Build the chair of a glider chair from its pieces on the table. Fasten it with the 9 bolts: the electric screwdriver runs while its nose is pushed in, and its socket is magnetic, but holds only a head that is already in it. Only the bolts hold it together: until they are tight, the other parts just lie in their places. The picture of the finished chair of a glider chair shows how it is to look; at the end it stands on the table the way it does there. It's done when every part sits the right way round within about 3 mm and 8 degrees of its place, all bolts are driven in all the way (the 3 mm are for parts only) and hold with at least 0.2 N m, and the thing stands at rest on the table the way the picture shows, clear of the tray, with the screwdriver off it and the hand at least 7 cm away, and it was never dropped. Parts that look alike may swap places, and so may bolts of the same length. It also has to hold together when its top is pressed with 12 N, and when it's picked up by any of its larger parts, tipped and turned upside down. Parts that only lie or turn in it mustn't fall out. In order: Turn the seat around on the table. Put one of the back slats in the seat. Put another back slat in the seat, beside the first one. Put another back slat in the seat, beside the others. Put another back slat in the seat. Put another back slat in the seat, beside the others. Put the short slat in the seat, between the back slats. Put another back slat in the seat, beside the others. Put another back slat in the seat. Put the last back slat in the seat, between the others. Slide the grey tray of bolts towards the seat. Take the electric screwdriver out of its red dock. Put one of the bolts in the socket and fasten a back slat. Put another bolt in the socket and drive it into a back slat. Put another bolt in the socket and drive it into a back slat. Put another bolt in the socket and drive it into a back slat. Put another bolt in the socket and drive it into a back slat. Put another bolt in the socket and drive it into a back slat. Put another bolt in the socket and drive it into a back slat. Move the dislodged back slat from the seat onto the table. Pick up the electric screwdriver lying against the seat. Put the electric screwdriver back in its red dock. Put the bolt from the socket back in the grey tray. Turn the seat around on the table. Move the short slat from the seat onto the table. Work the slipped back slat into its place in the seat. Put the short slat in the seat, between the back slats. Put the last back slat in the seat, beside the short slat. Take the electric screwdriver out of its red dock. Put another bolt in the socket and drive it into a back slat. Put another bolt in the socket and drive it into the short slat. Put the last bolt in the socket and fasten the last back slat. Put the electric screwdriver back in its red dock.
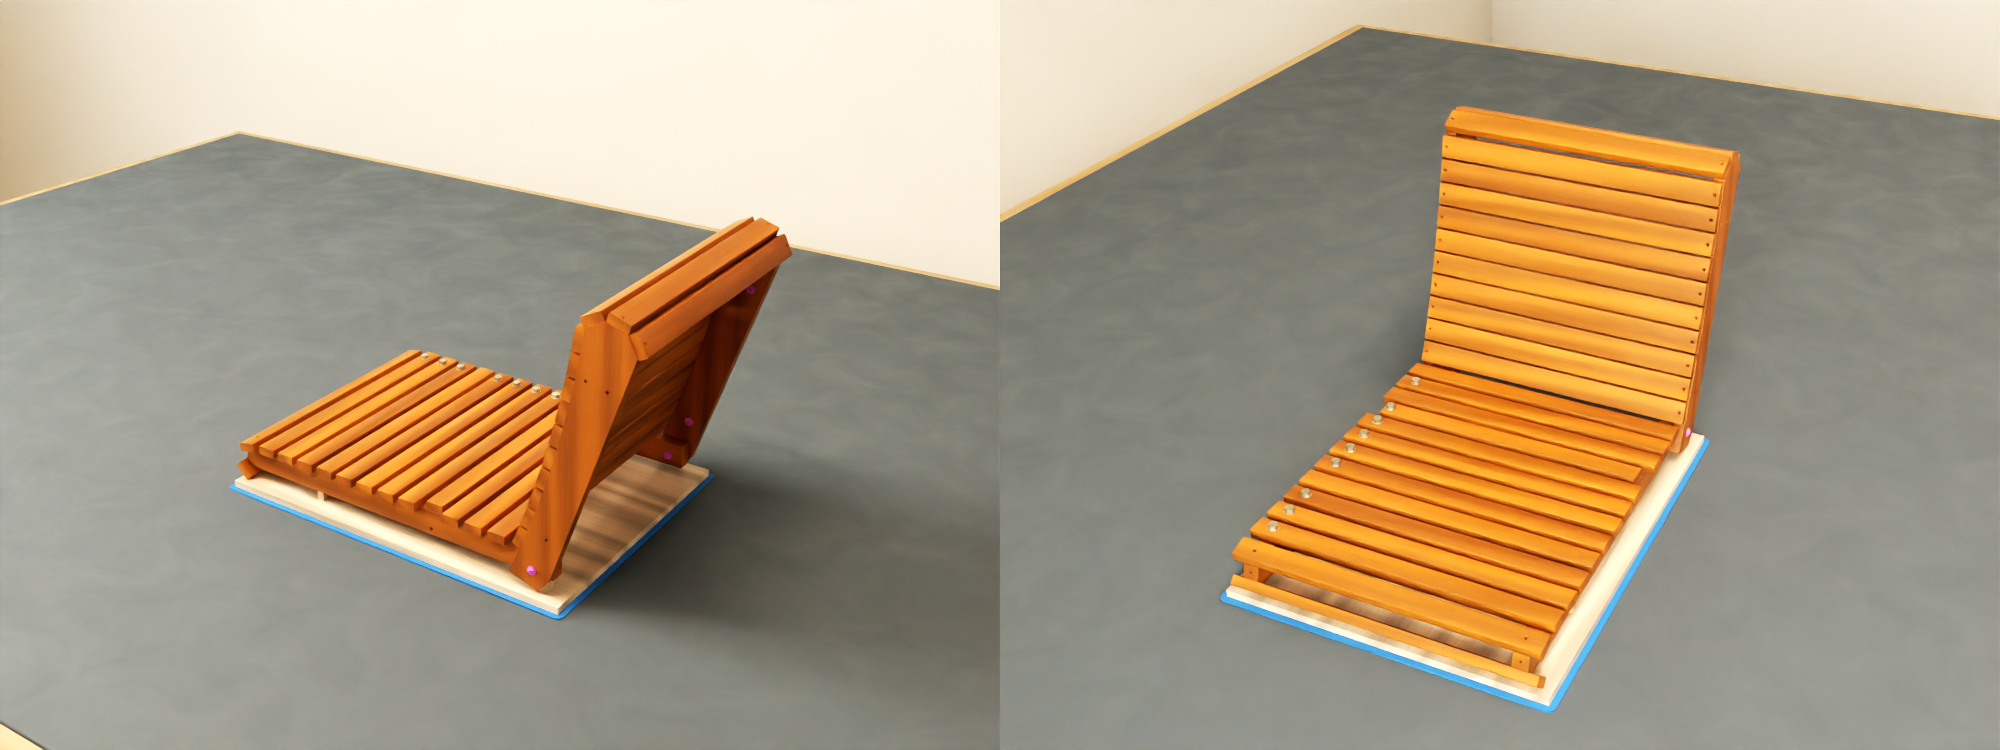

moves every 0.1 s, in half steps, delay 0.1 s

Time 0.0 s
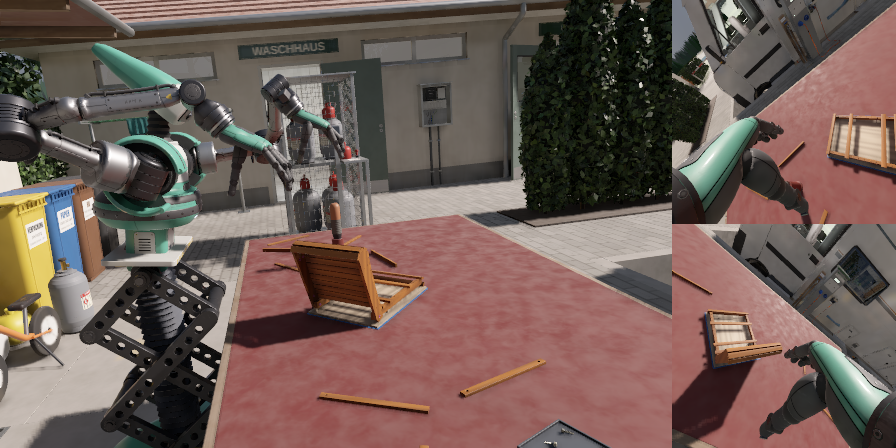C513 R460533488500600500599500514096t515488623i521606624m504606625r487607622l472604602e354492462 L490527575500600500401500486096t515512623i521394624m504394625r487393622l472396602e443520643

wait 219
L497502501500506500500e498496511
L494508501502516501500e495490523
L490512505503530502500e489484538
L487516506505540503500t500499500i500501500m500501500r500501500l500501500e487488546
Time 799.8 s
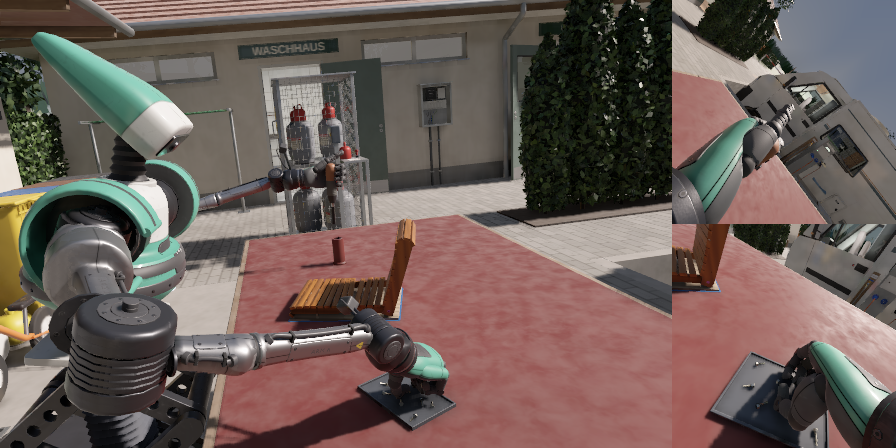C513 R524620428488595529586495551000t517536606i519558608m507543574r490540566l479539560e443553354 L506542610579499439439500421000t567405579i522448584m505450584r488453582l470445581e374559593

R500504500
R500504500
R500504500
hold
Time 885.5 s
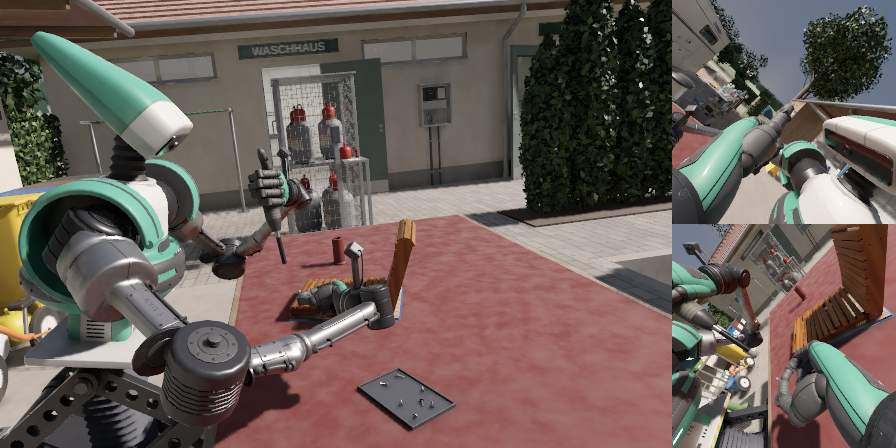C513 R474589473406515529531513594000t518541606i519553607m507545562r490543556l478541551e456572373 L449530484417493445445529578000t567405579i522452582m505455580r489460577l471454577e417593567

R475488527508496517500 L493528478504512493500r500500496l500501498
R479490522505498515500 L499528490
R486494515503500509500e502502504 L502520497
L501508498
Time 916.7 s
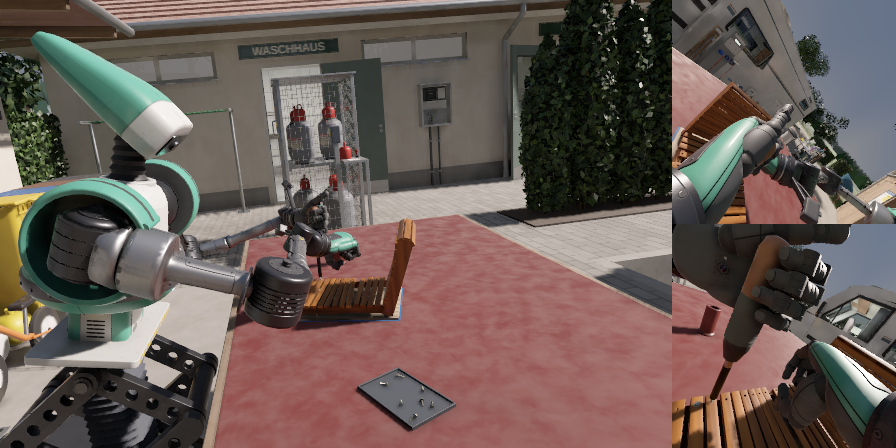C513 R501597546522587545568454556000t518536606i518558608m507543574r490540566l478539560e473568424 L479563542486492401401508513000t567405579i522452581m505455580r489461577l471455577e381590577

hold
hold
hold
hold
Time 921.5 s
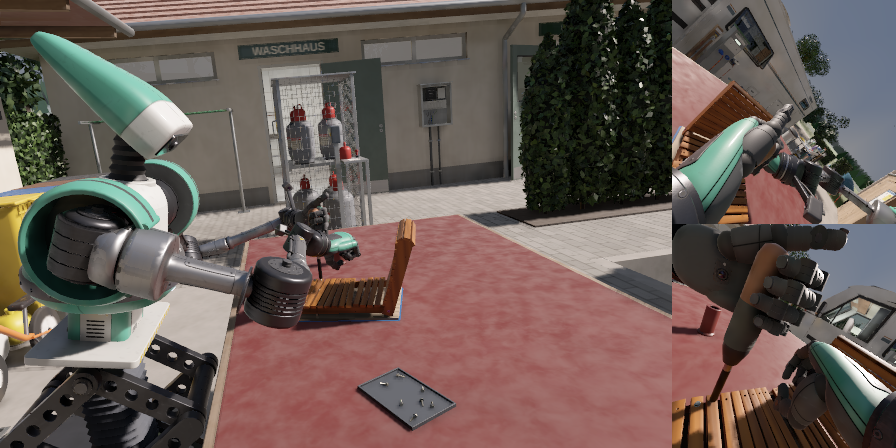C513 R501597546522587545568454556000t518536606i518558608m507543574r490540566l478539560e473568424 L480564541486493401401508513000t567405579i522452581m505455580r489461577l471455577e382590577

hold
hold
hold
hold
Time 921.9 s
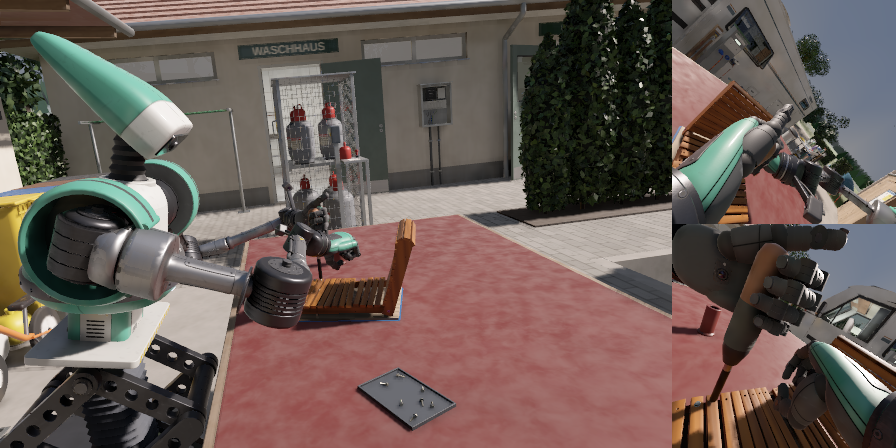C513 R501597546522587545568454556000t518536606i518558608m507543574r490540566l478539560e473568424 L480564541486493401401508513000t567405579i522452581m505455580r489461577l471455577e382590577

hold
hold
hold
hold
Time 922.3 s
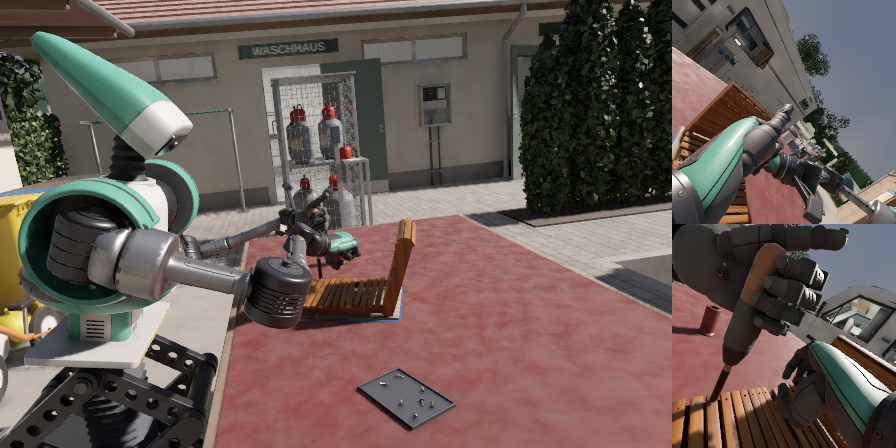C513 R501597546522587545568454556000t518536606i518558608m507543574r490540566l478539560e473568424 L480564541486493401401508513000t567405579i522452581m505455580r489461577l471455577e382590577

hold
hold
hold
hold
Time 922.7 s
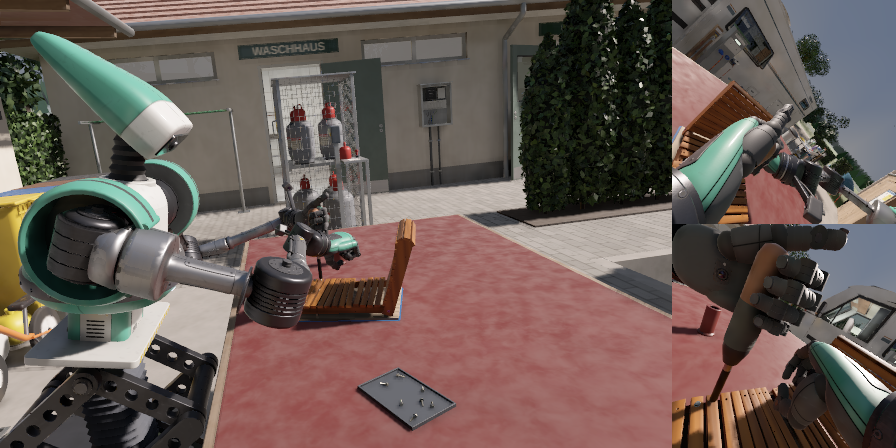C513 R501597546522587545568454556000t518536606i518558608m507543574r490540566l478539560e473568424 L480564541486493401401508513000t567405579i522452581m505455580r489461577l471455577e382590577

hold
hold
hold
R502500489
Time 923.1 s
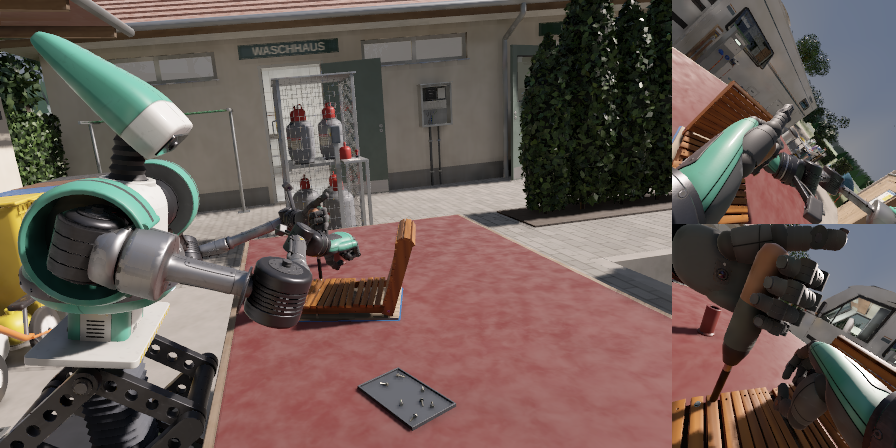C513 R501597546522587545568454556000t518536606i518558608m507543574r490540566l478539560e473568424 L480564541486493401401508513000t567405579i522452581m505455580r489461577l471455577e382590577

R506502473499500502500 L500500500498500499500
R513504451498502503500 L500500500497500501500
R517506434498502506500 L500504500
R520506418497504508500e504492424 L500506500
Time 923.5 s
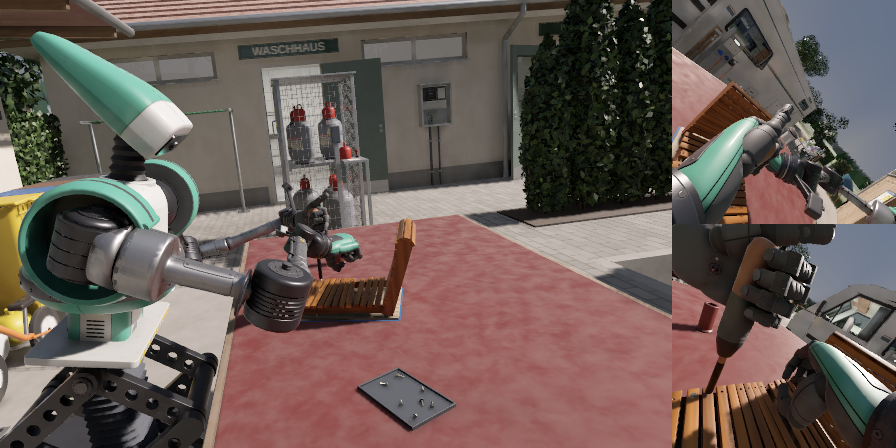C513 R502598541521587544569455556000t518536606i518558608m507543574r490540566l478539560e473568420 L480564542486492401401508513000t567405579i522452581m505455580r489461576l471455577e382590577

R523508403496504509500 L501508498
R525508397496506509500 L501508498497500501500
R527510393498506511500e488482406 L500510500
R527510393498504511500
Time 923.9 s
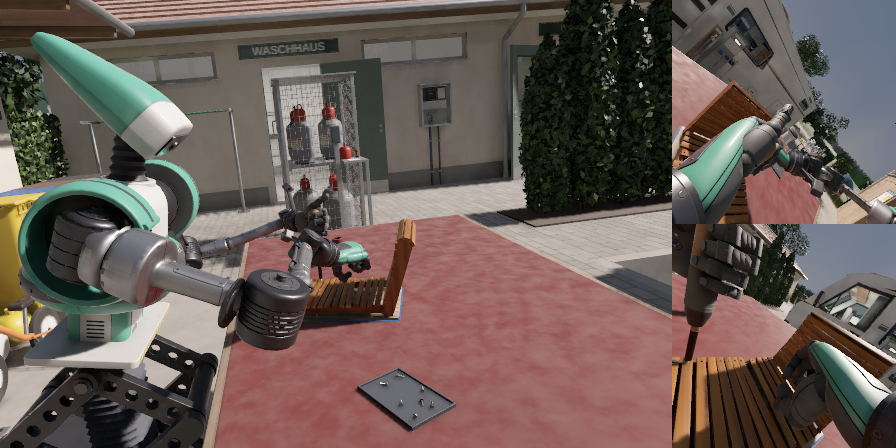C513 R506599522518589542573460555000t518536606i518558608m507543574r490540566l478539560e473567403 L480565541487492401401508513000t567405579i522452581m505455580r489461576l471455577e382591576

R528510392495504511500 L500508500
R526510390495504511500
R526510390497506512500e469468415
R528512392497506512500
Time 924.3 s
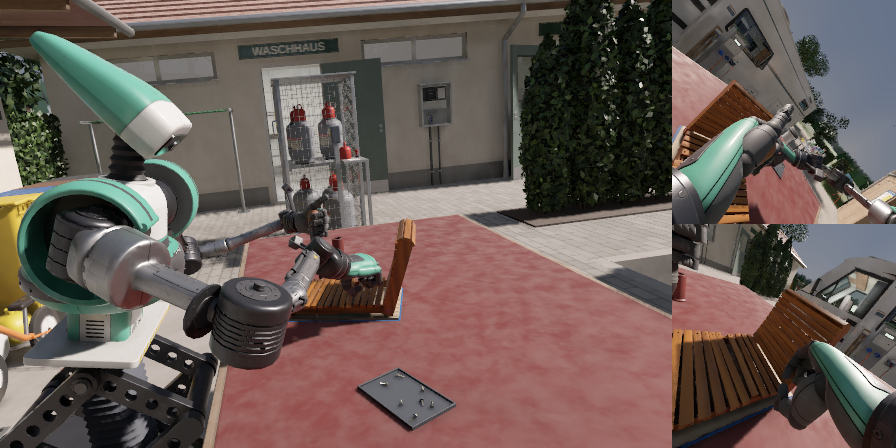C513 R511601501513591540578466553000t518536606i518558608m507543574r490540566l478539560e468562385 L479565541487492401401508513000t567405579i522452581m505455580r489461576l471455577e381591576

R527510393496504509500 L502506501
R527510393496504509500
R527510393496504509500e460462438
R527510393495506511500
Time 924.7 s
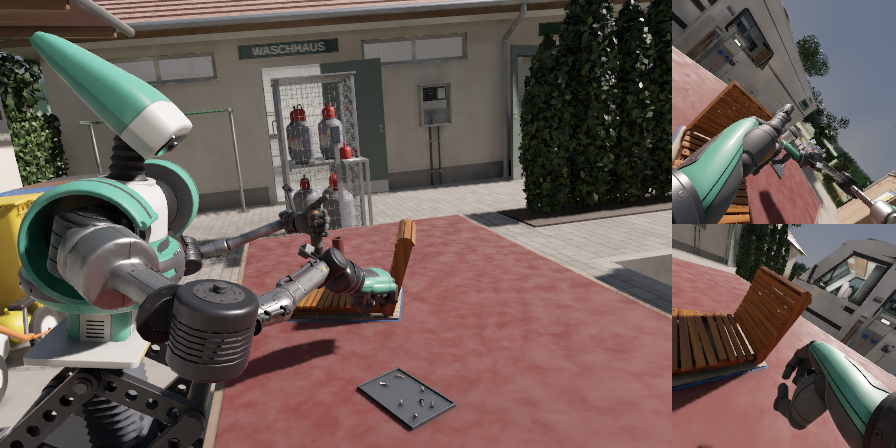C513 R516603479508592538582472551000t518536606i518558608m507543574r490540566l478539560e460556369 L480565541487492401401508513000t567405579i522452581m505455580r489461576l471455577e382591576

R527508393495506511500
R525508392497504512500
R526508390496504509500
R528508392496504509500
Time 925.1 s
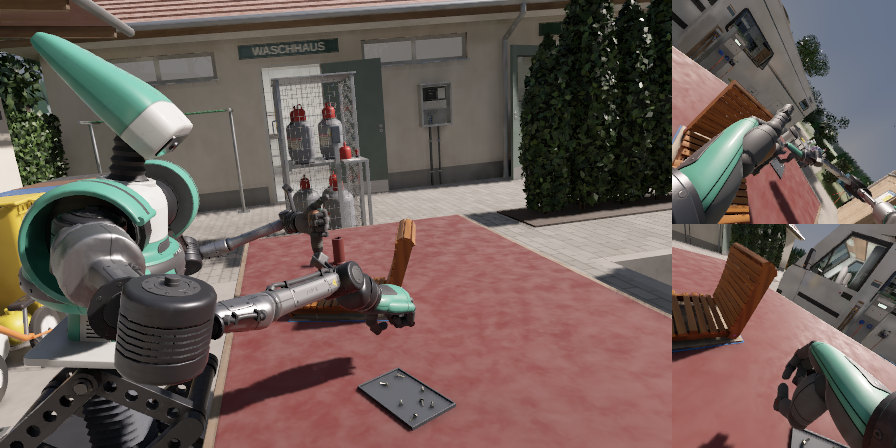C513 R521606454502594535585480548000t518536606i518558608m507543574r490540566l478539560e450548357 L480565541487492401401508513000t567405579i522452581m505455580r489461576l471455577e382591576

R528510392495506511500
R526510395497506512500
R524508401496504509500
R519512412497504508500e480490487 L500506500
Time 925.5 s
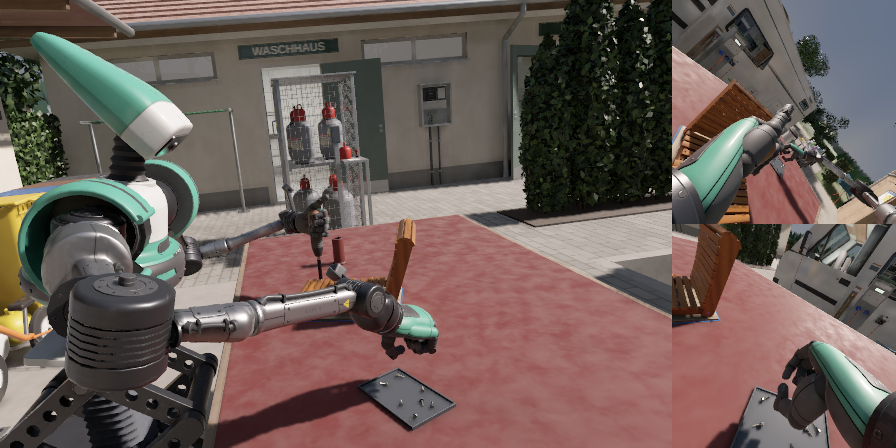C513 R525607435497594533588487545000t518536606i518558608m507543574r490540566l478539560e444547353 L480565541487492401401508513000t567405579i522452581m505455580r489461576l471455577e382591576

R518514421497502508500
R517516434498502506500
R513518447497502505500
R510522463498502503500
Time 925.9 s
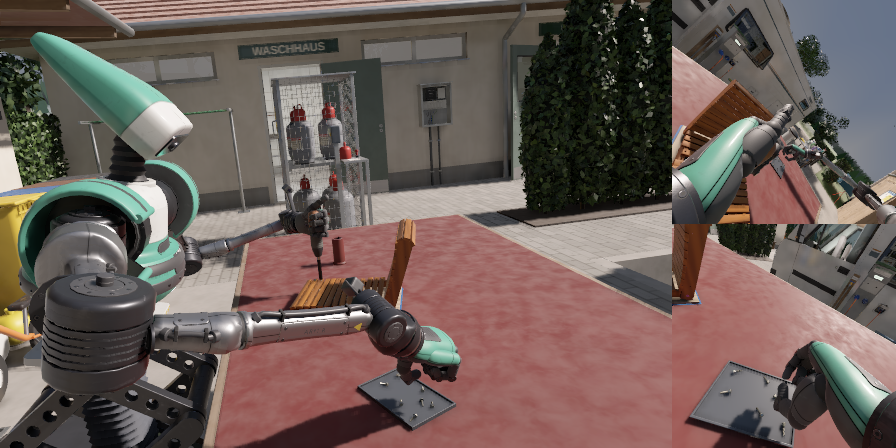C513 R529610419493595532589492544000t518536606i518558608m507543574r490540566l478539560e441546351 L480565541487492401401508513000t567405579i522452581m505455580r489461576l471455577e381591576

R506522480
R502520497
hold
R501502503
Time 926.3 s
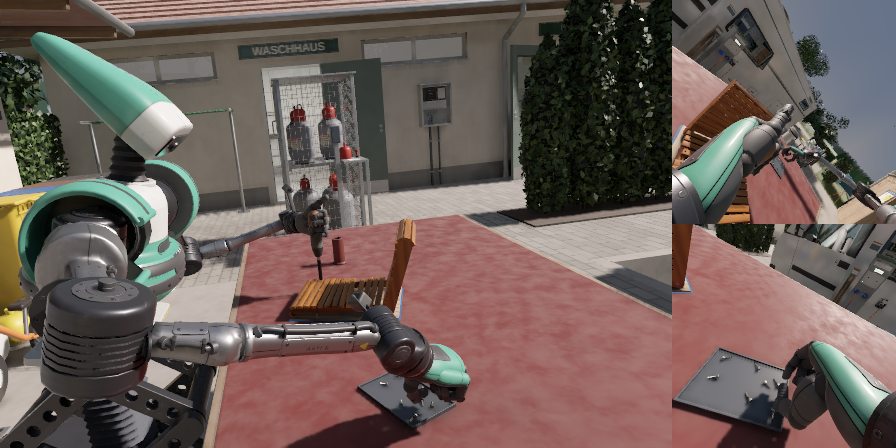C513 R530614414492595531590494543000t518536606i518558608m507543574r490540566l478539560e441547351 L480565541487492401401508513000t567405579i522452581m505455580r489461576l471455577e381591576

R500500500
hold
hold
hold
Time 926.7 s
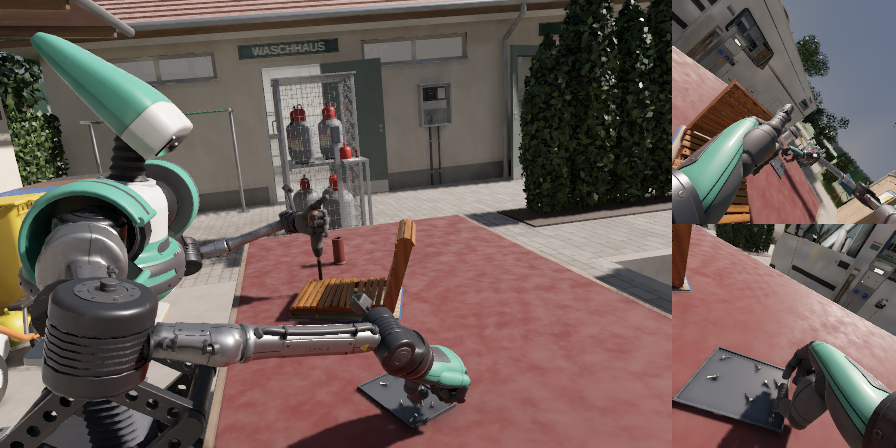C513 R530615414492595531590494543000t518536606i518558608m507543574r490540566l478539560e441547351 L480566541487492401401508513000t567405579i522452581m505455580r489461576l471455577e381591576

hold
hold
hold
hold
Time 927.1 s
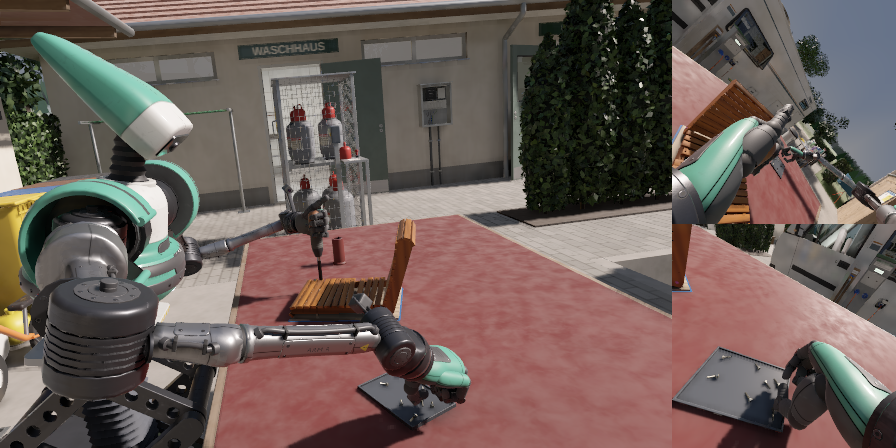C513 R530615414492595531590494543000t518536606i518558608m507543574r490540566l478539560e441547351 L480566541487492401401508513000t567405579i522452581m505455580r489461576l471455577e381591576

hold
hold
L500504500
hold
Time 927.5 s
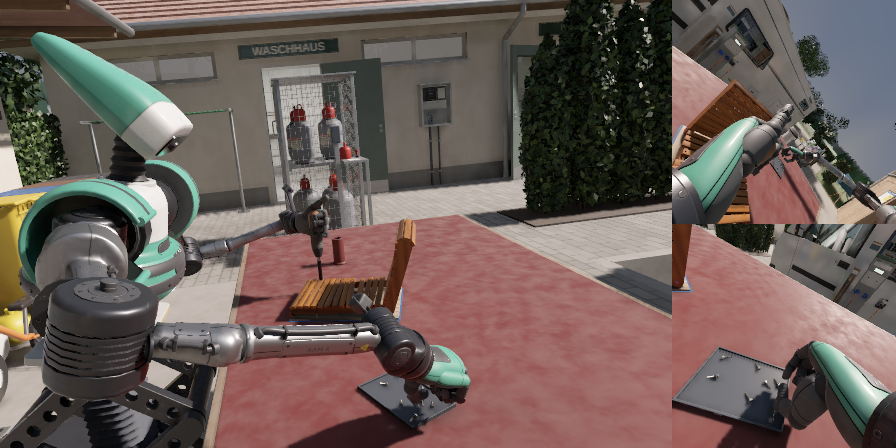C513 R530615414492595531590494543000t518536606i518558608m507543574r490540566l478539560e441547351 L480566542487492401401508512000t567405579i522451581m505455580r489461577l471454577e381591576

hold
Li500501497
hold
hold
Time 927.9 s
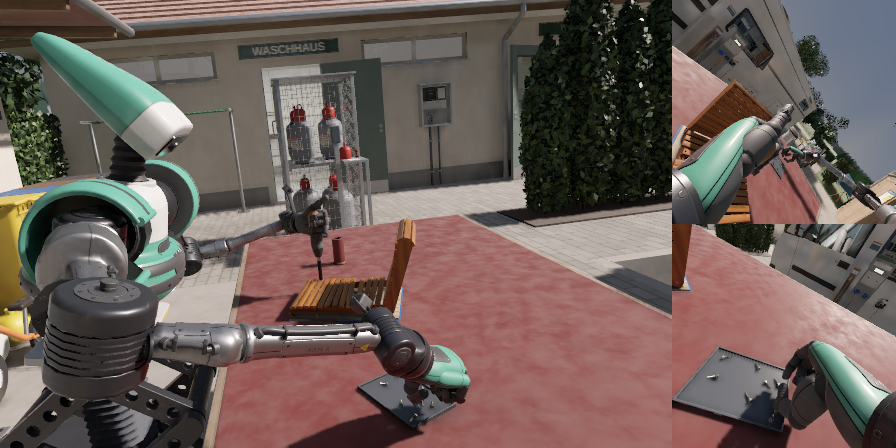C513 R530615414492595531590494543000t518536606i518558608m507543574r490540566l478539560e441547351 L480566541487492401401508513000t567405579i522452581m505455580r489461576l471455577e382591576

hold
hold
hold
hold
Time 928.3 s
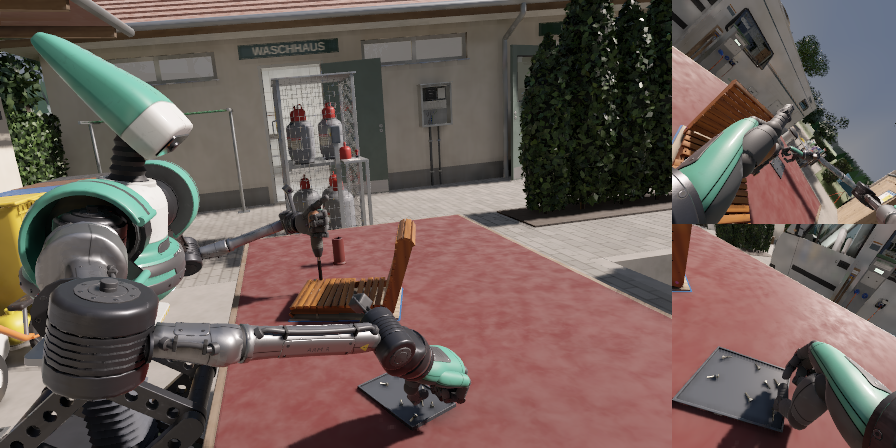C513 R530615414492595531590494543000t518536606i518558608m507543574r490540566l478539560e441547351 L480566541487492401401508513000t567405579i522452581m505455580r489461576l471455577e382591576

hold
hold
hold
hold
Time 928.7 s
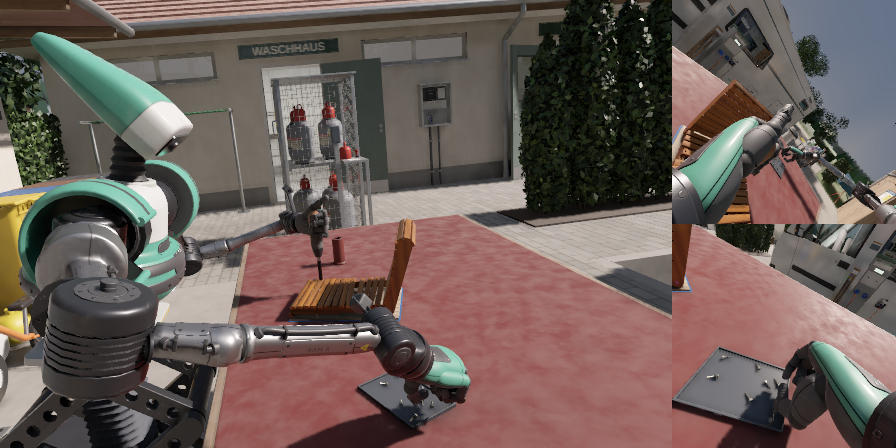C513 R530615414492595531590494543000t518536606i518558608m507543574r490540566l478539560e441547351 L480566541487492401401508513000t567405579i522452581m505455580r489461576l471455577e382591576

hold
hold
hold
hold
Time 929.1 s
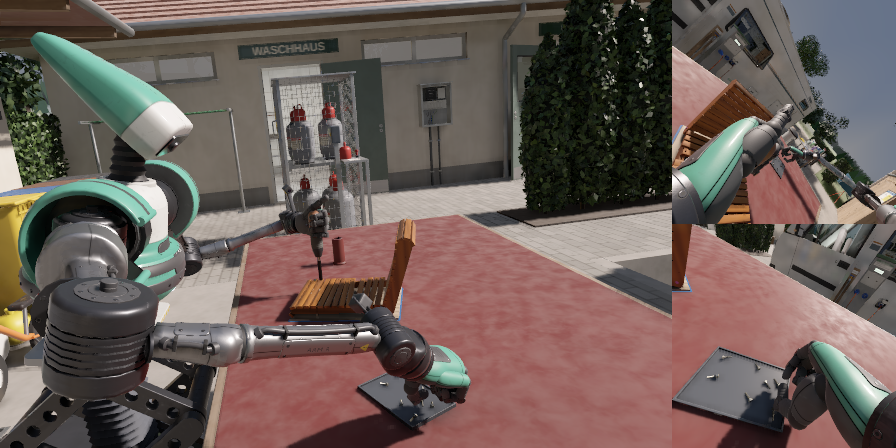C513 R530615414492595531590494543000t518536606i518558608m507543574r490540566l478539560e441547351 L480566541487492401401508513000t567405579i522452581m505455580r489461576l471455577e382591576

hold
hold
hold
hold
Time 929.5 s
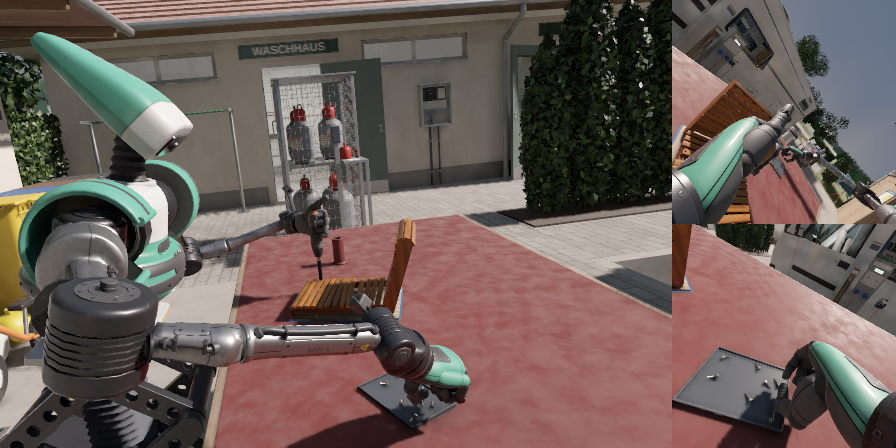C513 R530615414492595531590494543000t518536606i518558608m507543574r490540566l478539560e441547351 L480566541487492401401508513000t567405579i522452581m505455580r489461576l471455577e382591576

hold
hold
hold
hold
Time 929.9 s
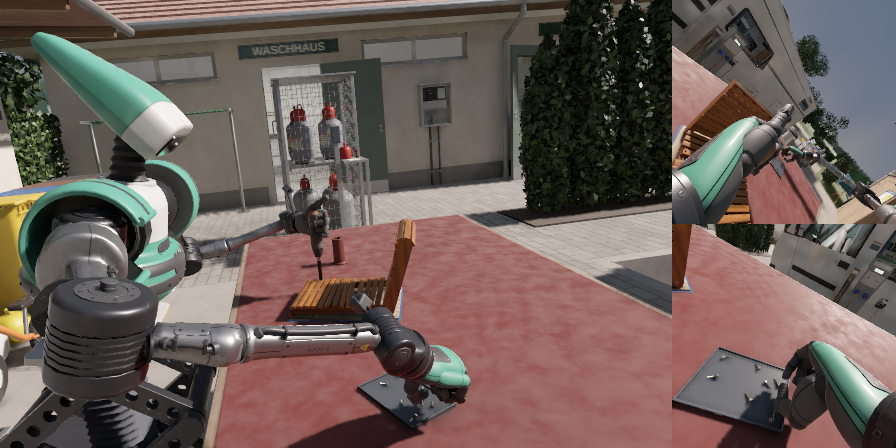C513 R530615414492595531590494543000t518536606i518558608m507543574r490540566l478539560e441547351 L480566541487492401401508513000t567405579i522452581m505455580r489461576l471455577e382591576

hold
hold
hold
hold
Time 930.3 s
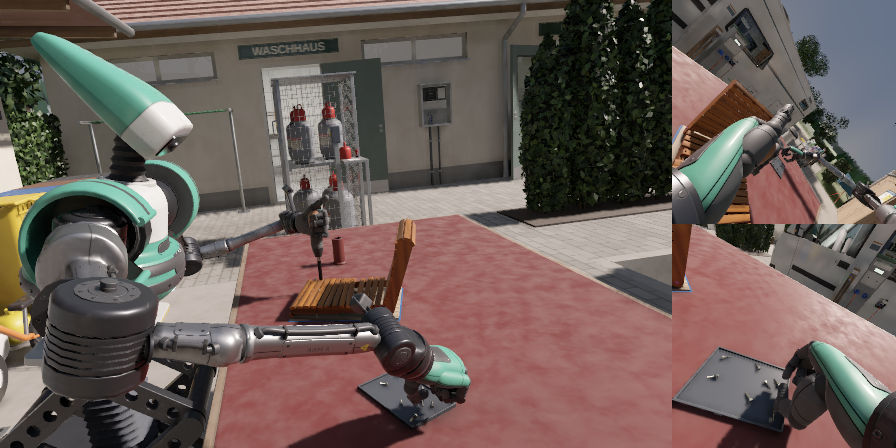C513 R530615414492595531590494543000t518536606i518558608m507543574r490540566l478539560e441547351 L480566541487492401401508513000t567405579i522452581m505455580r489461576l471455577e382591576

hold
hold
hold
hold
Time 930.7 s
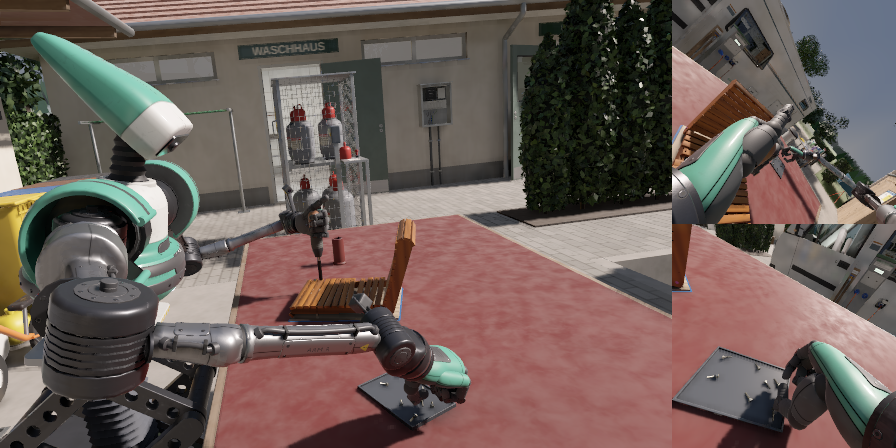C513 R530615414492595531590494543000t518536606i518558608m507543574r490540566l478539560e441547351 L480566541487492401401508513000t567405579i522452581m505455580r489461576l471455577e382591576

hold
hold
hold
hold
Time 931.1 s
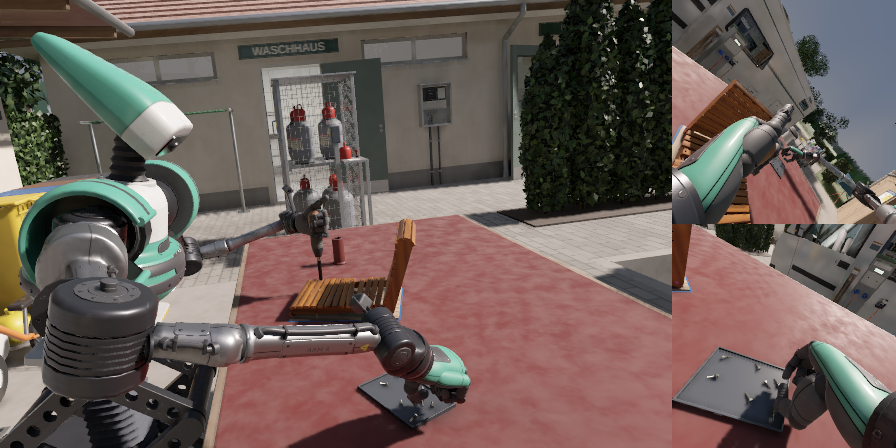C513 R530615414492595531590494543000t518536606i518558608m507543574r490540566l478539560e441547351 L480566541487492401401508513000t567405579i522452581m505455580r489461576l471455577e382591576

hold
L500506500
L500508500
L500510500
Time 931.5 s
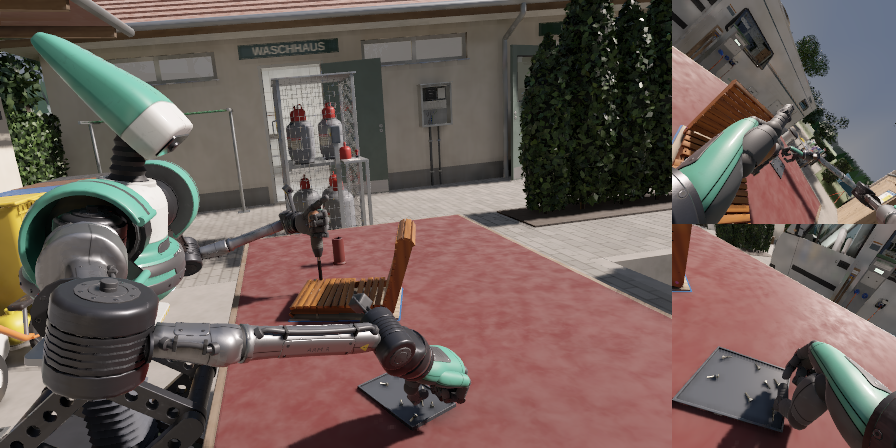C513 R530615414492595531590494543000t518536606i518558608m507543574r490540566l478539560e441547351 L480566541487492401401508513000t567405579i522452581m505455580r489461576l471455577e382591576

hold
hold
hold
hold
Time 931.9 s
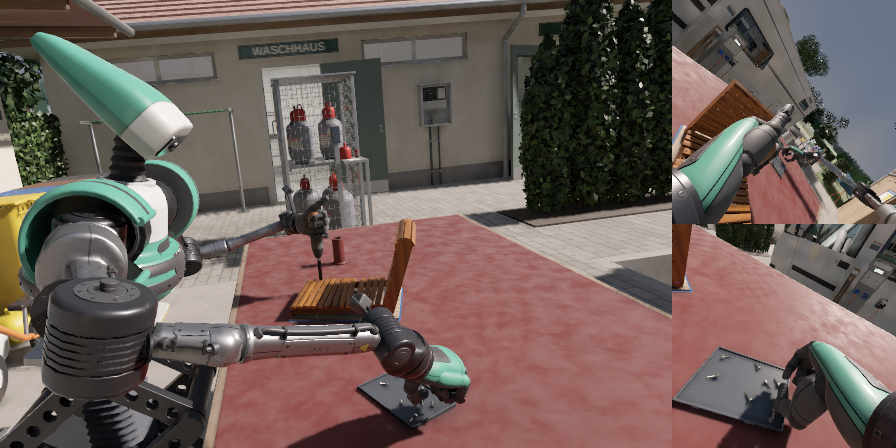C513 R530615414492595531590494543000t518536606i518558608m507543574r490540566l478539560e441547351 L480566541487492401401509513000t567405579i522452581m505455580r489461576l471455577e382591576

hold
hold
hold
hold
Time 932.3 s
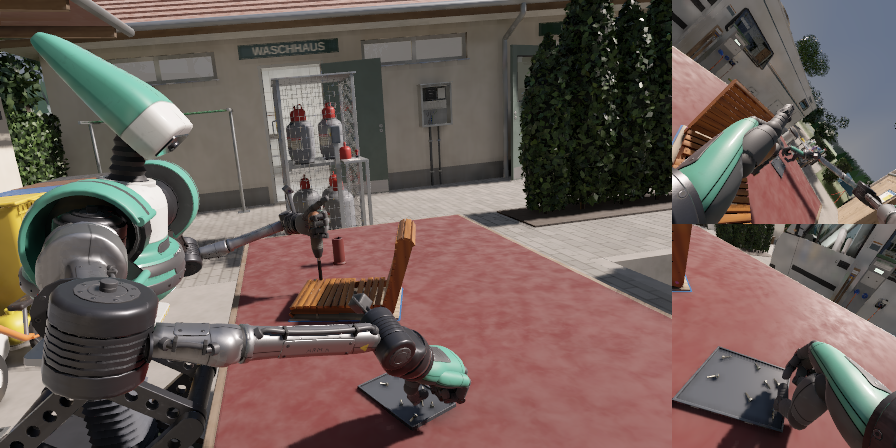C513 R530615414492595531590494543000t518536606i518558608m507543574r490540566l478539560e441547351 L480566541487493401401509513000t567405579i522452581m505455580r489461576l471455577e382591576

hold
hold
hold
hold
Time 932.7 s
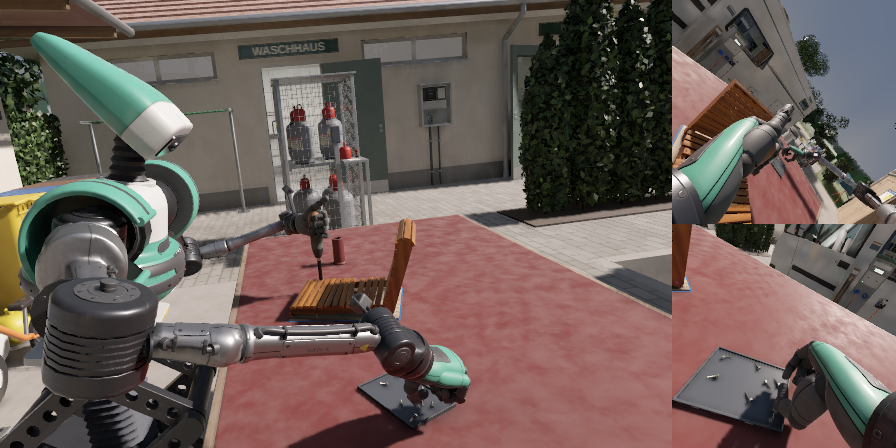C513 R530615414492595531590494543000t518536606i518558608m507543574r490540566l478539560e441547351 L480566541487493401401509513000t567405579i522452581m505455580r489461576l471455577e382591576

L502508501
hold
hold
hold
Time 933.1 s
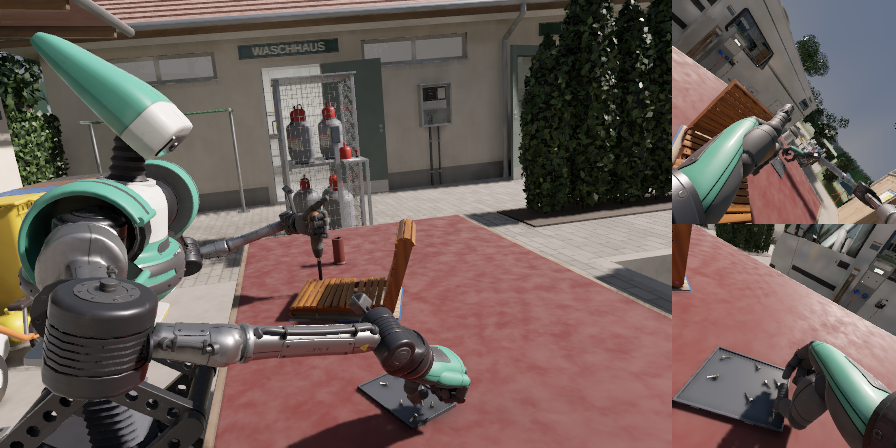C513 R530615414492595531590494543000t518536606i518558608m507543574r490540566l478539560e441547351 L480566541486493401401509513000t567405579i522452581m505455580r489461576l471455577e382591576

hold
hold
hold
hold
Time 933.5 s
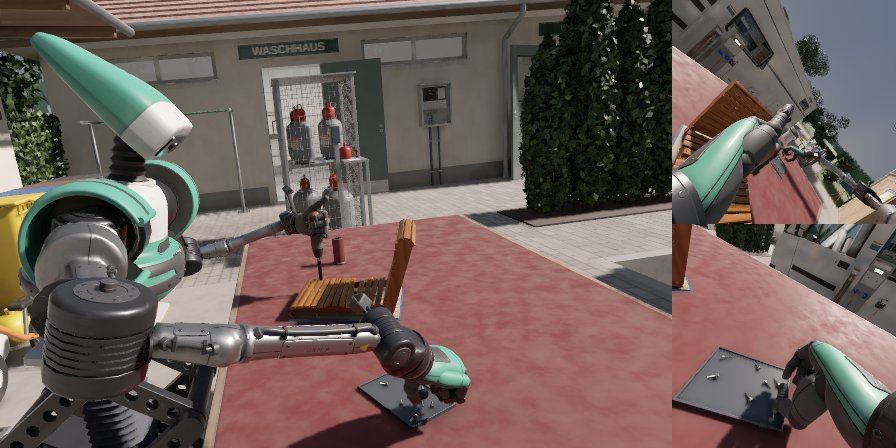C513 R530615414492595531590494543000t518536606i518558608m507543574r490540566l478539560e441547351 L480566541487493401401509513000t567405579i522452581m505455580r489461576l471455577e382591576

hold
hold
hold
hold
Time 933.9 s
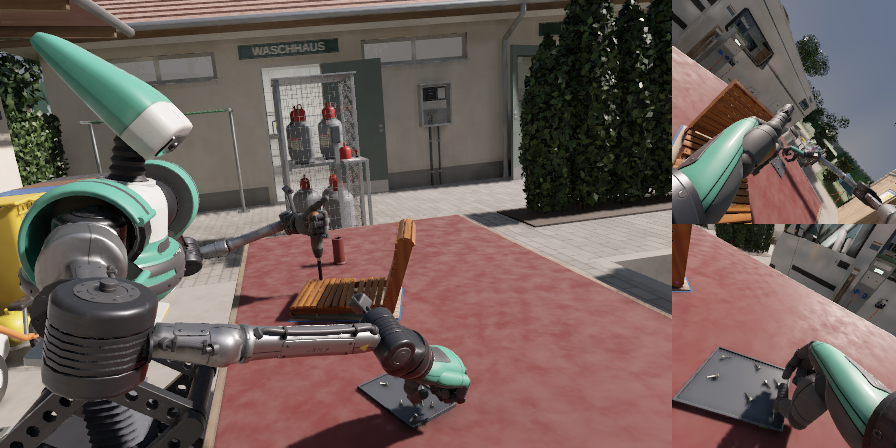C513 R530615414492595531590494543000t518536606i518558608m507543574r490540566l478539560e441547351 L480566541487493401401509513000t567405579i522452581m505455580r489461576l471455577e382591576

hold
hold
R501500503499500502500 L500506500
R498504506498496503500 L500496500497500501500
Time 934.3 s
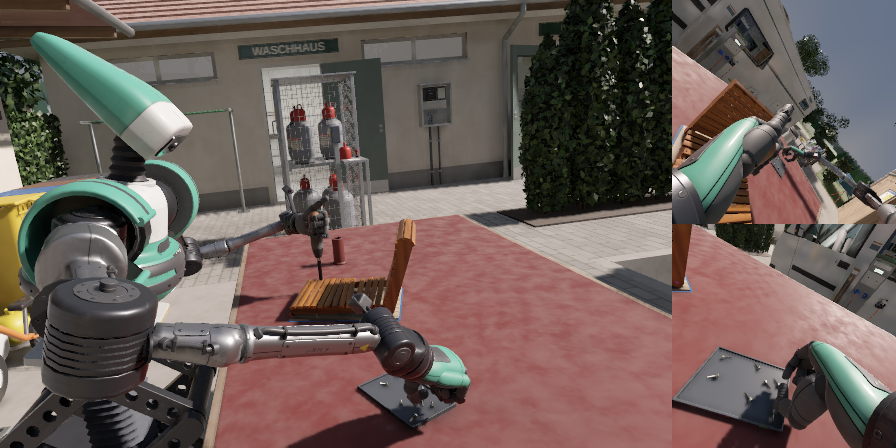C513 R530615414492595531590494543000t518536606i518558608m507543574r490540566l478539560e441547351 L480566541487493401401509513000t567405579i522452581m505455580r489461576l471455577e382591576

R497506512497490505500 L499482502500500500500e497490508
R497508515496486507500 L499464502
R497508515496484507500 L499448502
R494514513 L498454499
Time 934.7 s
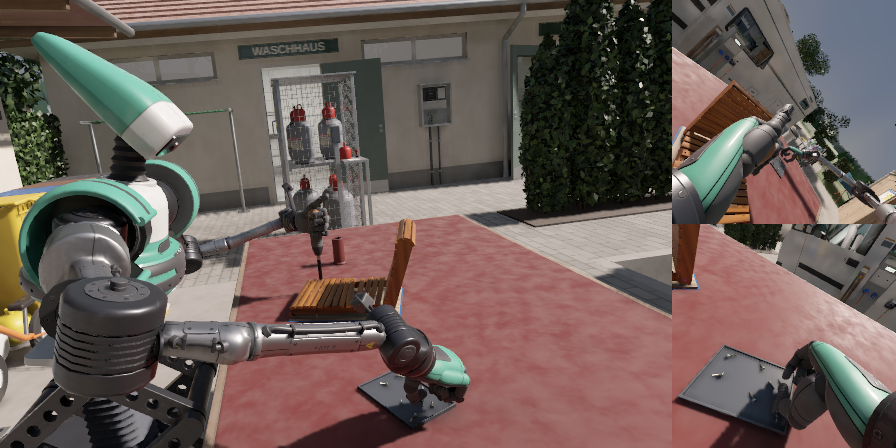C513 R530616416487595529588497548000t518536606i518558608m507543574r490540566l478539560e443547353 L480563542487493401401508513000t567405579i522452581m505455580r489461576l471455577e381590577

R493518510499496502500 L499470497
R495518508
R497514505
R498508499
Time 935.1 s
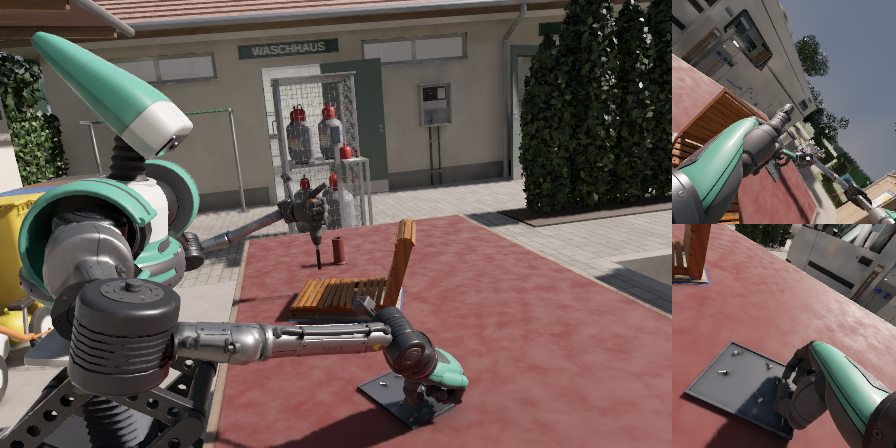C513 R529619418484595527585500552000t518536606i518558608m507543574r490540566l478539560e445549354 L480557541487492401401508513000t567405579i522452581m505455580r489461576l471455577e382588579

R499504497
hold
R500500500 L498498499502500501500
hold
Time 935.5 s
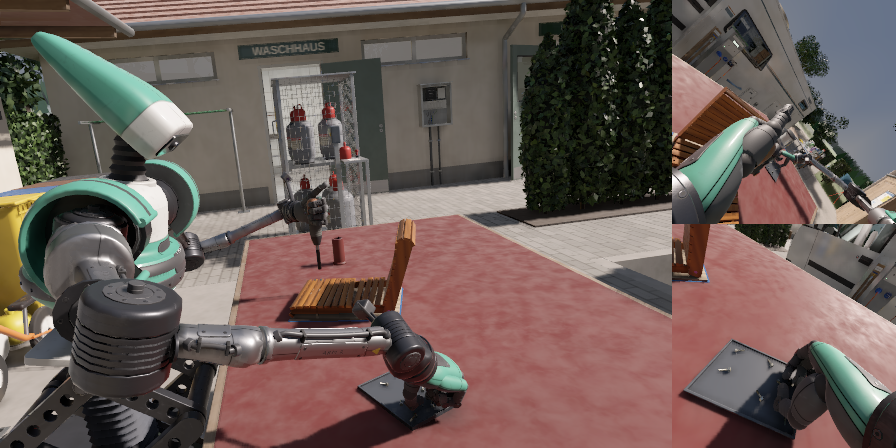C513 R528620418484595527585500552000t518536606i518558608m507543574r490540566l478539560e445549354 L480557541487492401401508513000t567405579i522452581m505455580r489461576l471455577e382588579

hold
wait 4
R498502499
R498504499
R500506500
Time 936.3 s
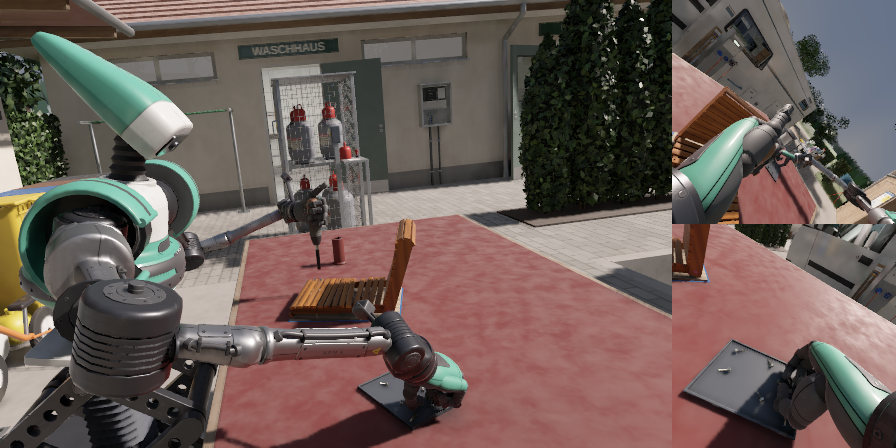C513 R528620418484595527585500552000t518536606i518558608m507543574r490540566l478539560e445549354 L480557541487492401401508513000t567405579i522452581m505455580r489461576l471455577e382588579

R500506500
R500500500
R498498499
hold
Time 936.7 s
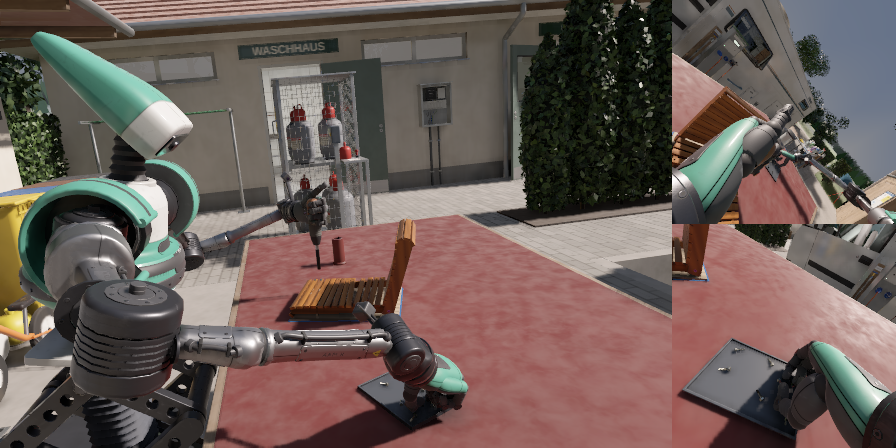C513 R529621418484595527585500552000t518536606i518558608m507543574r490540566l478539560e446549354 L479557541487492401401508513000t567405579i522452581m505455580r489461576l471455577e382588579

hold
hold
hold
hold
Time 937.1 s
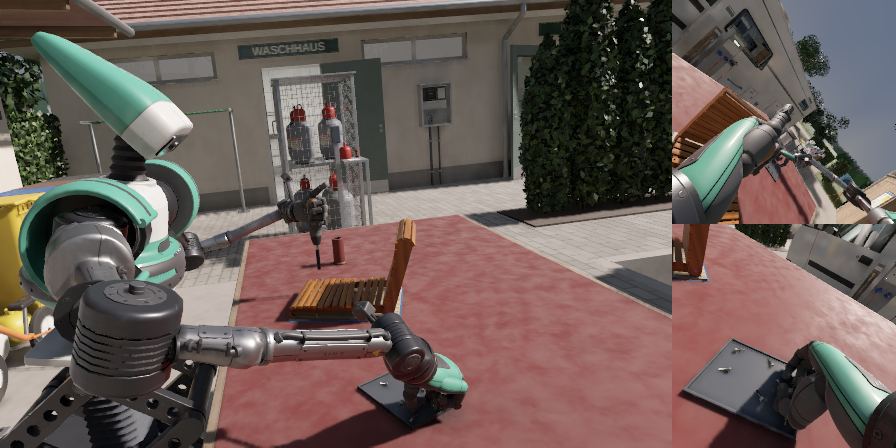C513 R528621418484595527585500552000t518536606i518558608m507543574r490540566l478539560e445549354 L480557541487492401401508513000t567405579i522452581m505455580r489461576l471455577e382588579

R499500502
R499502502i500499500
R500504500i500499499
Rt500503498i501497498m500500499r500500499l501500499
Rt500505497i501495497m500500497r500500497l501500497
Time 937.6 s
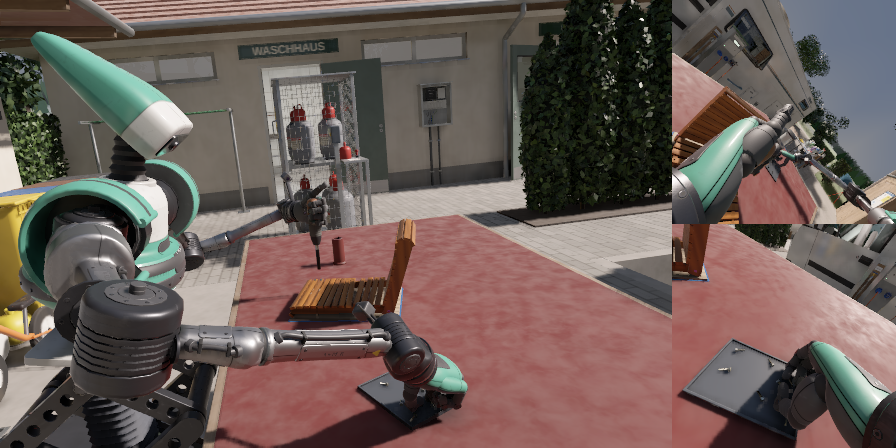C513 R529621418484595527585500552000t518536606i518557608m507543574r490540566l478539560e446549354 L479557541487492401401508513000t567405579i522452581m505455580r489461576l471455577e382588579

Ri501495498
Rt500502499i500497499m500500497r500500497l501500497
Rt500502500i500498500m500500497r500500497l501500497
Rt500503500i500497500m500500497
